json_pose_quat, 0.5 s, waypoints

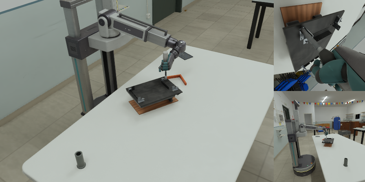R 566 -144 197, -75 -63 -20, 65 -64 -42, 0, tips 36 65 102, 19 31 74, 5 29 74, -8 26 69, -21 27 69. Base. Camera 1379 -1503 1103, -49 66 -57, 82 56 -4
{"arm": {"position": [0.566, -0.144, 0.197], "rotation": [0.082, 0.652, 0.418, -0.627], "gripper": 0.000, "thumb": [0.036, 0.065, 0.102], "index": [0.019, 0.031, 0.074], "middle": [0.005, 0.029, 0.074], "ring": [-0.008, 0.026, 0.069], "little": [-0.021, 0.027, 0.069]}, "base": [0.000, 0.000, 0.000]}

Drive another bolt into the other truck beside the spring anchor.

{"arm": {"position": [0.567, -0.143, 0.194], "rotation": [0.081, 0.648, 0.418, -0.631], "thumb": [0.035, 0.071, 0.098], "index": [0.019, 0.030, 0.064], "middle": [0.006, 0.029, 0.073], "ring": [-0.008, 0.029, 0.052], "little": [-0.017, 0.027, 0.053]}}
